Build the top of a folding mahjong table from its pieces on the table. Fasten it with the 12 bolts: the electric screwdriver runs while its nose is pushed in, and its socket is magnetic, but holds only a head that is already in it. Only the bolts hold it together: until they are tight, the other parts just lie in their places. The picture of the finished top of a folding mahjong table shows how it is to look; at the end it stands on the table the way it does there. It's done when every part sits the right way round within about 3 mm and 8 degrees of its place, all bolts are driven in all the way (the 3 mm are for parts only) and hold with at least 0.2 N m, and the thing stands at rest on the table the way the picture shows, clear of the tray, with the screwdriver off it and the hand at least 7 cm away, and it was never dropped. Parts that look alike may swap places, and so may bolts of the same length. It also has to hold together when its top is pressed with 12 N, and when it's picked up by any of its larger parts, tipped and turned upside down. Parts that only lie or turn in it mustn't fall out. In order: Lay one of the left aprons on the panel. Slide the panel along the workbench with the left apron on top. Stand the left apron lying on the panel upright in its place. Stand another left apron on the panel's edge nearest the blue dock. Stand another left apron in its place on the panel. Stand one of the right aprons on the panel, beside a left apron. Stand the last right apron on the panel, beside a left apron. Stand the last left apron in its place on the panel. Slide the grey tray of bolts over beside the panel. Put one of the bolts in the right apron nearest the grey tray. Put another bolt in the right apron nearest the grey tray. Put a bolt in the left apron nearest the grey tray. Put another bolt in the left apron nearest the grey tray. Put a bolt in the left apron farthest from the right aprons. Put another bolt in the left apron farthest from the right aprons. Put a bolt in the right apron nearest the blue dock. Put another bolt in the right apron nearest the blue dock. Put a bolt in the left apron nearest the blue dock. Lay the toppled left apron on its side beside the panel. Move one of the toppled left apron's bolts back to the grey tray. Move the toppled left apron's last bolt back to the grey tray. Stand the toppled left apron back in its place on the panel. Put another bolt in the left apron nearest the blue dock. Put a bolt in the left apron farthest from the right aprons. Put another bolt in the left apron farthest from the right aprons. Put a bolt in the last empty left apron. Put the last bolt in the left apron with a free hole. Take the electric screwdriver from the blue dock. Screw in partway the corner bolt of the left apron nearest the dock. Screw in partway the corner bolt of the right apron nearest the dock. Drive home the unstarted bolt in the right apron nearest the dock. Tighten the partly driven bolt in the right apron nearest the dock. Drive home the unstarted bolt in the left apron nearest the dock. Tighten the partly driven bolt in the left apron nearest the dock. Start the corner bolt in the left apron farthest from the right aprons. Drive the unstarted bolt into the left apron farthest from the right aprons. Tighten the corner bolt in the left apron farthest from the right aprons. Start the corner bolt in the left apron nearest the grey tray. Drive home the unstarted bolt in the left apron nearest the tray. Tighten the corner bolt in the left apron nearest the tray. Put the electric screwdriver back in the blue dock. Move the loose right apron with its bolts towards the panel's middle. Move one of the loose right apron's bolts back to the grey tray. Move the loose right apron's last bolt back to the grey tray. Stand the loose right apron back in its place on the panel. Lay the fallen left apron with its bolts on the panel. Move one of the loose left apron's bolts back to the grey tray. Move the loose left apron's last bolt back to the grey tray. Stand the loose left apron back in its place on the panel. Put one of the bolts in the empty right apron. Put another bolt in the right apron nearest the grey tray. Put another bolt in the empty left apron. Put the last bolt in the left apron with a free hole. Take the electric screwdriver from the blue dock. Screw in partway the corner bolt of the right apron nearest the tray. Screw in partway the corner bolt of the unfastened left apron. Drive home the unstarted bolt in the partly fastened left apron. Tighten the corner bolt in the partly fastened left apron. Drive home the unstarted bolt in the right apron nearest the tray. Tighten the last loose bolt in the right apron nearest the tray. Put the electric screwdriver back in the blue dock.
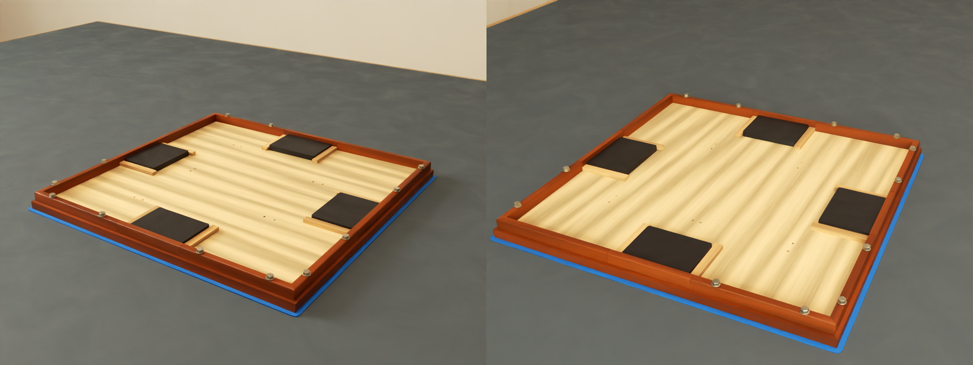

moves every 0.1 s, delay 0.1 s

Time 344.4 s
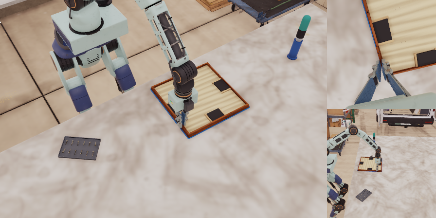C551 R517768447500600501586500551005e475638496

R501502501
hold
hold
R500500501
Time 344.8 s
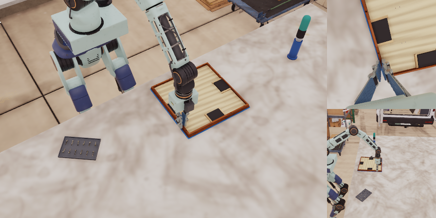C551 R517769447500600500586500551005e476639496

hold
hold
R500500500
R500500500500500500514
R500500500500500500507
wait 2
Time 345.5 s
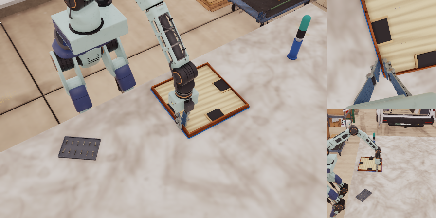C551 R517769447500600500586500551012e476638496

hold
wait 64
R500498500
R500495500500500500505
R497491499500499500500
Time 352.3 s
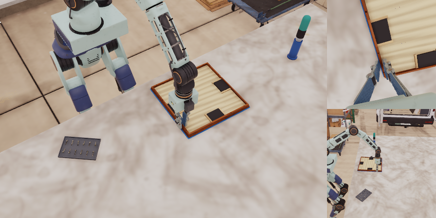C551 R517768447500600500586500551013e475638496

R493486498500498500507
R484484495500497500500
R472486492500494500509
R461489488500492500500
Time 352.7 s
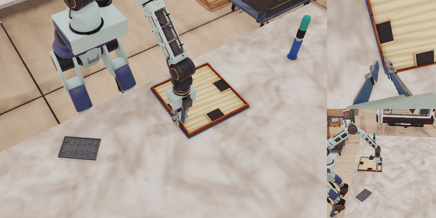C551 R514763446500600500584500554021e472634497

R454492486500490500510
R450494484500489500500e475487490
R449496484500488500511
R450497485500488501500
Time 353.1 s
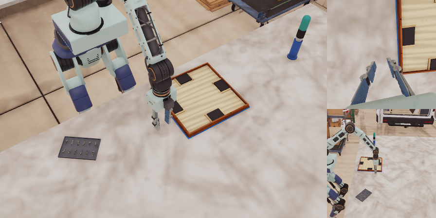C551 R492759439501600500574500567044e458625492

R450498485500488501512
R450499485501488501500
R450499486500488500513
R449499487500487500500
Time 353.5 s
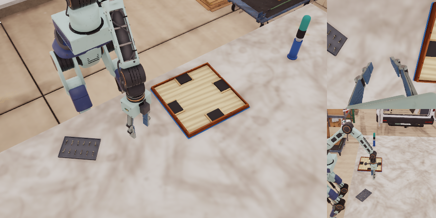C551 R470758433500600500561500579066e445622486

R448499487500486500514
R450501489500486500500
R448502490500485501516
R449503491500485501500
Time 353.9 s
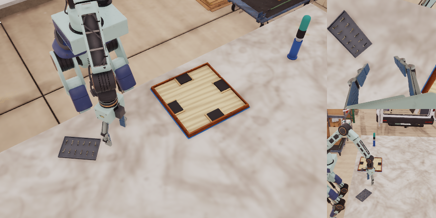C551 R448758428501600500542500591091e431621482

R447505491500484500516
R449509492500484500500
R453511494500485500508
R465514496500488501500
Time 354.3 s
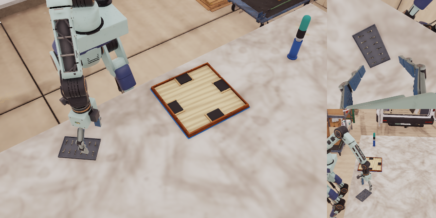C551 R428761424501600500523500597113e420623479

R476517497500492501500
R488515498500495500500
R495510499
R499505499
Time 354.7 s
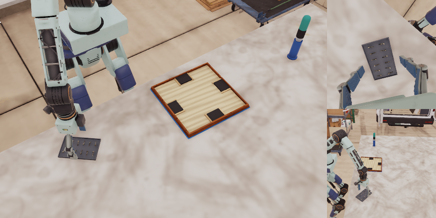C551 R417767423501600501509499600118e412627475

hold
hold
hold
hold
hold
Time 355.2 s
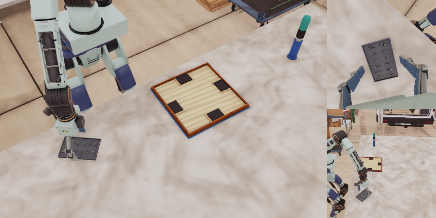C551 R417769422500600501508499600118e412628474

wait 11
R500501500500500500494
R500503500
R500505500500500500489
R500507499
R500508499499500500488
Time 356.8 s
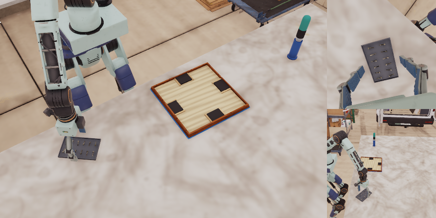C551 R417770422500600501508499600118e412629474

R500506500
R500504501
hold
hold
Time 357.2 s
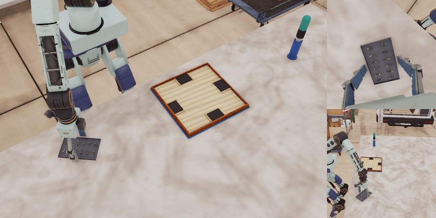C551 R417773422500600500508500600106e412630473

hold
hold
R500500500500500500479
hold
hold
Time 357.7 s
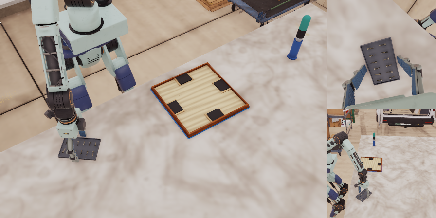C551 R417773422500600500508500600096e412630473

hold
hold
hold
hold
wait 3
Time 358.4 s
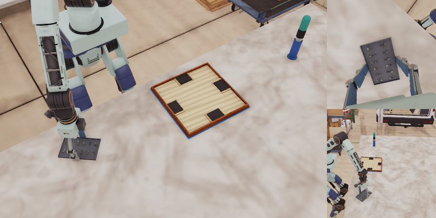C551 R417773422500600500508500600096e412630473

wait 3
R500499500
R500498500
R500497500
R502496500501501500500
R504494501501502500500
